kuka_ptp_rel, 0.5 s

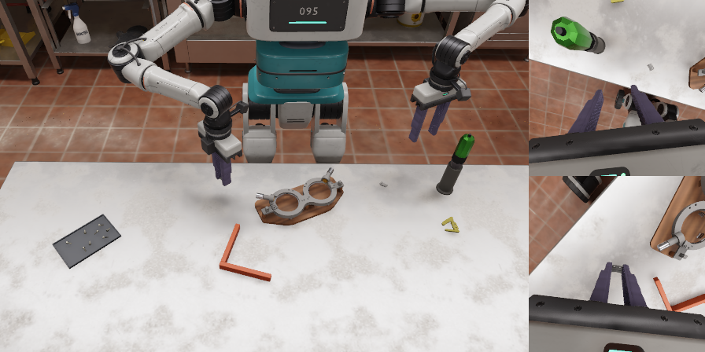R joints 68 51 -73 110 -104 93 -71, 433 -232 79, 1 0 -100, 79 61 1, 20. L joints 122 77 -123 129 -85 85 73, 338 324 148, 0 0 -100, 40 -91 0, 57. Torso joints 331. Base. Camera 1245 -138 984, -67 2 -74, 2 100 0

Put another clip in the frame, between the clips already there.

R: PTP_REL {A1 3.62, A2 -19.09, A3 -3.49, A4 -7.47, A5 -1.66, A6 2.14, A7 -10.81}
R: GRIP(17.4)
